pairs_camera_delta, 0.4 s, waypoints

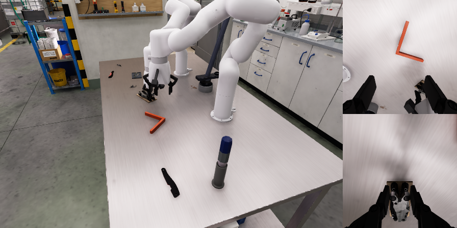R -117 -132 1232, 0 83 56, -75 36 -55, 41. L -54 -117 982, 0 83 56, -98 -12 17, 89. Camera 645, 0 -83 -56

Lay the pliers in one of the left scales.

R: position x=+1 y=+4 z=+3 rotation rx=+0.1 ry=+0.0 rz=+0.1 grip=-10 | L: position x=+0 y=+0 z=+0
